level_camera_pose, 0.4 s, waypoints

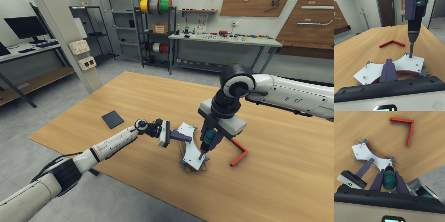R 158 386 227, 1 100 -1, 50 -1 -86, 36. L 117 515 320, 93 36 -3, -3 0 -100, 0. Base. Head 0 44. Camera 574, 0 69 72, 100 0 0
R539596307501600499550499414036 L529629330593536497497500400000 B500500500 E500500

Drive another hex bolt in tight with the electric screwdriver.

R539595307501600499550499414000 L529630330593538497497500400000
